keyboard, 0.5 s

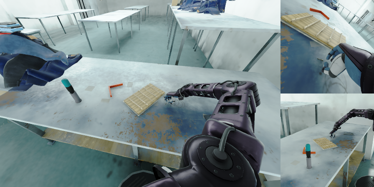R 211 571 482, -17 97 -15, -65 0 76, 3, tips 14 28 90, 15 50 92, 5 37 62, -8 34 56, -18 33 50. Base. Head -34 44. Camera 586, 0 70 71, 100 0 0

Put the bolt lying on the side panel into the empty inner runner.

> a15 f12 s7 e1
